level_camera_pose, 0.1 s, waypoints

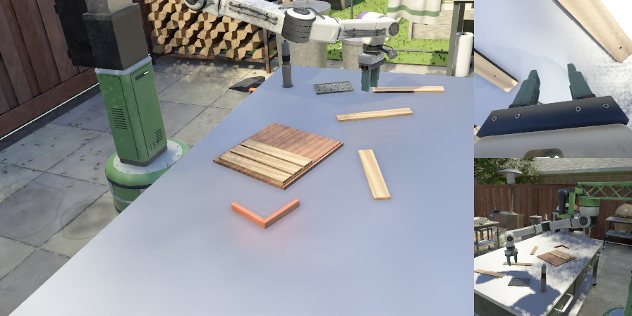R 414 730 1711, -6 100 -7, -67 -9 -73, 50. Base. Camera 1559, -5 50 87, 99 10 0
R603682678494600493433491427050 B500500500

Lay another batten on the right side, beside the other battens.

R603682678493600494433491426050 B507521500
